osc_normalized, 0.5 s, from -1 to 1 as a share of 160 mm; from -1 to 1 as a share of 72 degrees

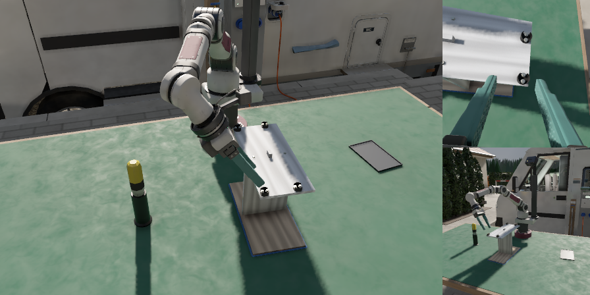R 505 -76 242, 12 57 -81, 99 -6 10, 50. Camera 1079 -308 745, -78 22 -58, 27 96 0

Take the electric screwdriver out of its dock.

[-0.252, -0.259, 0.008, -0.216, -0.040, 0.496, -0.26]
